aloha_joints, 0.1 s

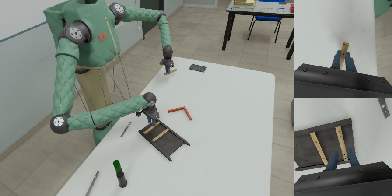R joints 33 53 -52 114 57 -91 -20, 637 -288 63, 1 2 -100, -94 35 0, 31. L joints 43 69 -76 129 57 -76 -59, 492 325 53, 0 -1 -100, -86 51 -1, 15. Torso joints 770. Camera 1070 -1028 1011, -40 65 -65, 88 46 -8
[0.744, 1.209, -1.334, 2.255, 0.996, -1.329, -1.024, 0.14, 0.574, 0.917, -0.904, 1.994, 0.995, -1.582, -0.342, 0.28, 0.770]

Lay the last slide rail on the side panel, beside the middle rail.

[0.765, 1.208, -1.294, 2.266, 1.091, -1.334, -0.981, 0.00, 0.563, 0.948, -0.865, 2.054, 1.058, -1.482, -0.468, 0.32, 0.770]
